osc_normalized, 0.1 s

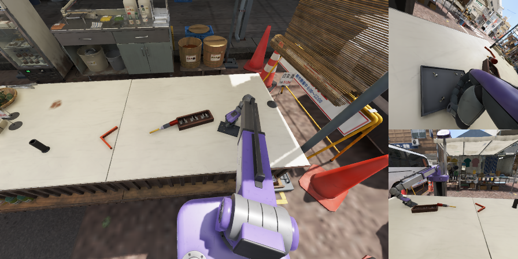R 683 -163 758, 1 -2 -100, -35 94 -2, 0, tips 18 42 102, 20 53 103, 6 34 80, -8 30 73, -17 31 64. Base. Head -5 54. Camera 29 164 1653, 59 -5 -81, -9 -100 0

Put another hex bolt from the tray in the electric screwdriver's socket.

[0.001, -0.002, 0.006, 0.000, 0.000, 0.000, 1.00, 0.000, -0.006, 0.000, 0.001, 0.009, 0.003, 0.000, 0.001, 0.008, 0.000, 0.002, 0.006, 0.000, 0.000, 0.000, 0.000, 0.000, 0.000, 0.000, 0.000]
